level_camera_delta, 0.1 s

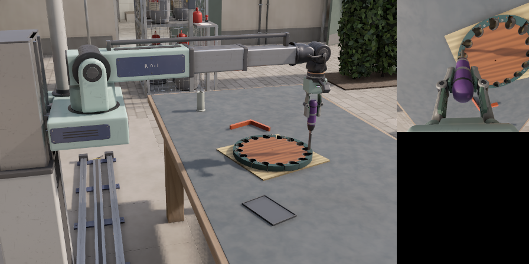R 427 538 1566, 1 100 1, -98 1 -22, 32. Base. Camera 728, 0 37 93, 100 1 0

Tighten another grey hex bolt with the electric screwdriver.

R500506500500500500490 B500500500
